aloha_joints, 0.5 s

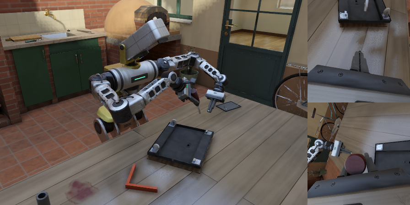R joints 86 17 -72 110 -108 60 -117, 402 132 229, 26 72 -64, 61 -64 -47, 35. L joints 49 92 -63 104 -47 64 -87, 364 334 76, 12 -69 -72, -99 -12 -4, 2. Torso joints 301. Base. Camera 1088 -810 748, -66 62 -43, 68 73 1
[0.860, 1.602, -1.106, 1.816, -0.820, 1.125, -1.524, 0.01, 1.500, 0.304, -1.264, 1.921, -1.881, 1.054, -2.044, 0.32, 0.301, 0.000, 0.000, 0.000]

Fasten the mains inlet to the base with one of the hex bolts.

[0.829, 1.477, -1.103, 1.901, -0.660, 0.938, -1.463, 0.00, 1.482, 0.310, -1.260, 1.910, -1.879, 1.019, -2.078, 0.23, 0.302, 0.000, 0.000, 0.000]
